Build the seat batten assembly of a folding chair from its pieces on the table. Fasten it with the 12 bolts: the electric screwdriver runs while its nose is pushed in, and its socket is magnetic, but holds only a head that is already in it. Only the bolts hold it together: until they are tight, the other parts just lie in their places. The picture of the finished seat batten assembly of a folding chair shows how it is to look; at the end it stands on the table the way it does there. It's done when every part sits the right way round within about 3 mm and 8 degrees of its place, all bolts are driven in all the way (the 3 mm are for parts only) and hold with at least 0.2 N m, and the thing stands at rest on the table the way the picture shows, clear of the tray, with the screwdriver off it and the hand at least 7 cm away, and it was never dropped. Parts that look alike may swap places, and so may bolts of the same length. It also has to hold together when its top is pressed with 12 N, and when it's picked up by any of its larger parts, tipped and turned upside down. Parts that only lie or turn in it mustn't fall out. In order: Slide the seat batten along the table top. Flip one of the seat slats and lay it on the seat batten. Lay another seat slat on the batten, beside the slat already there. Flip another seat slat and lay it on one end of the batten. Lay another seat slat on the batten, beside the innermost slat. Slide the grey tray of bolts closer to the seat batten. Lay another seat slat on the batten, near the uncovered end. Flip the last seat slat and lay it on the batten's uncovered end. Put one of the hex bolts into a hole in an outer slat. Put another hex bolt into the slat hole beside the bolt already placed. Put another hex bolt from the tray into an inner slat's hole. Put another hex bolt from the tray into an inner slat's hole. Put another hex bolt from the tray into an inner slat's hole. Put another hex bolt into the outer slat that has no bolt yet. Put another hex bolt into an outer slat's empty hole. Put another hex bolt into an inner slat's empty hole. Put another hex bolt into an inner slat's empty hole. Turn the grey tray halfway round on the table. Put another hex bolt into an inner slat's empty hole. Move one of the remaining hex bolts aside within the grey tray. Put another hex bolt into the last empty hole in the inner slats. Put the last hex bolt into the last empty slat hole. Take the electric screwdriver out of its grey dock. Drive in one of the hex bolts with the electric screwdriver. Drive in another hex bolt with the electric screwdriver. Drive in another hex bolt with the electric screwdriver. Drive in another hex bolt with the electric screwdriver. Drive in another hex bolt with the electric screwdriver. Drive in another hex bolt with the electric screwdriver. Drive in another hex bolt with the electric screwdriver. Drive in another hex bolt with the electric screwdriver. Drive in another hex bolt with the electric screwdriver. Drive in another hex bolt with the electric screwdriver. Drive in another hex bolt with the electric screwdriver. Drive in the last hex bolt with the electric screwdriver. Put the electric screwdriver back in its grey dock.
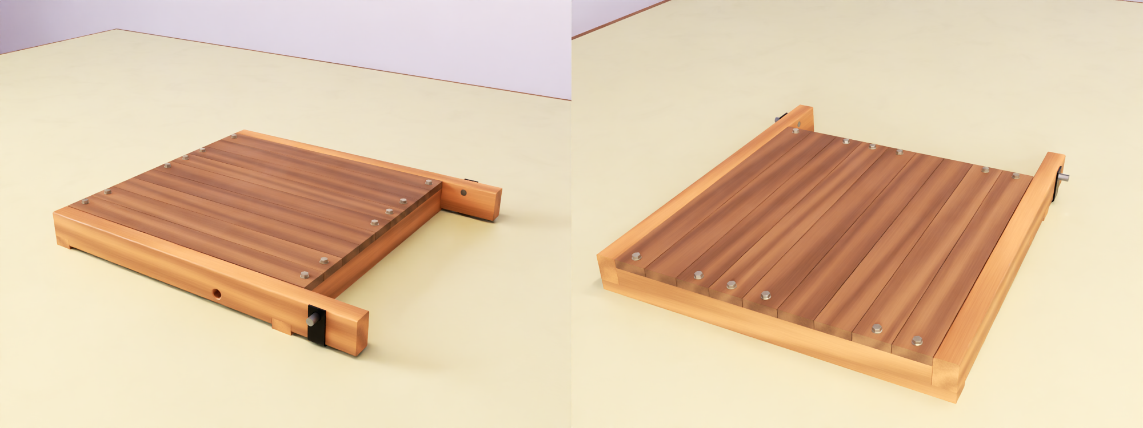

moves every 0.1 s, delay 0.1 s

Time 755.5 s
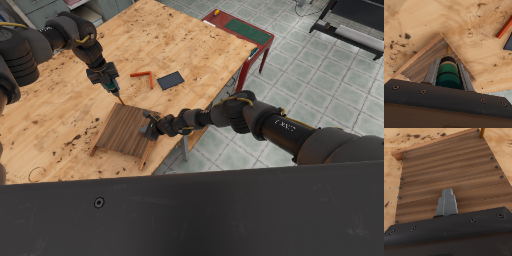C565 R435688337425563520526500596000e536606312 L407657375500600499592500540035e398564321

L499506500
L499506500
hold
L499507501
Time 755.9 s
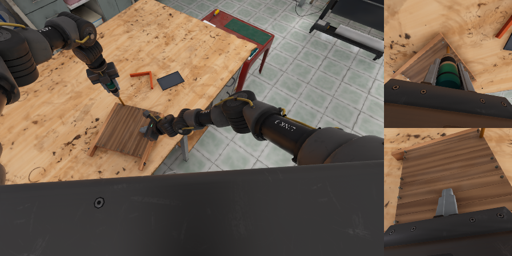C565 R435688337425563520526500596000e536606312 L407657375500600499592500540035e397564321

hold
hold
hold
hold
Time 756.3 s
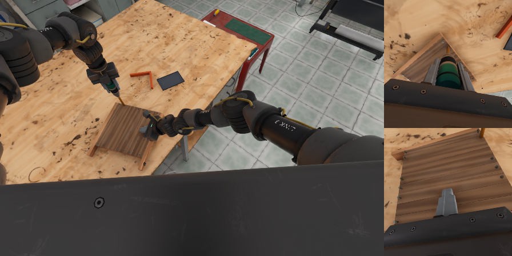C565 R435688337425563520526500596000e536606312 L407657375500600499592500540035e398564321

hold
hold
L499507500
hold
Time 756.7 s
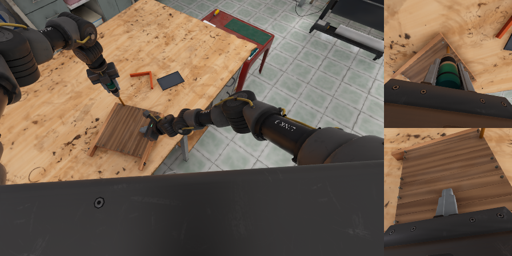C565 R435688337425563520526500596000e536606312 L407658375500600499592500540035e398564321

hold
hold
hold
hold
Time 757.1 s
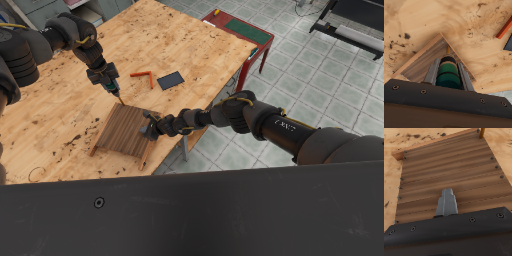C565 R435688337425563520526500596000e536606312 L407658375500600499591500541035e397564321

L500507501
hold
hold
hold
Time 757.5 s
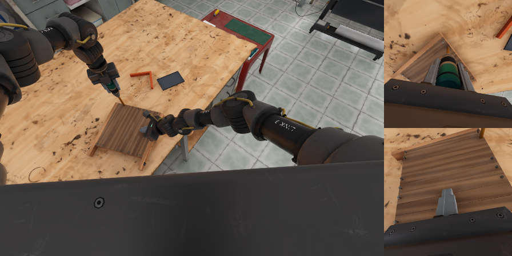C565 R435688337425563520526500596000e536606312 L407658375500600499592500540035e398564321

hold
hold
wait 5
Le501519496
hold
